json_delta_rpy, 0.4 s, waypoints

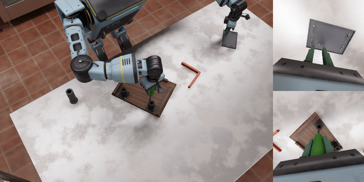R 571 -120 931, 1 0 -100, -1 -100 0, 33. L 455 617 795, 0 0 -100, 62 -78 0, 26. Base. Camera 986 -524 1961, -39 29 -88, 59 81 1

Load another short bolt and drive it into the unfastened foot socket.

{"right": {"position": {"x": -1.2, "y": 0.2, "z": -4.2}, "rotation": {"roll": 0.3, "pitch": 0.8, "yaw": 0.1}, "grip": 0.00}, "left": {"position": {"x": 0.2, "y": 0.0, "z": 0.0}}, "base": {"forward": -0.2, "left": 0.1, "turn_left": 0.0}}
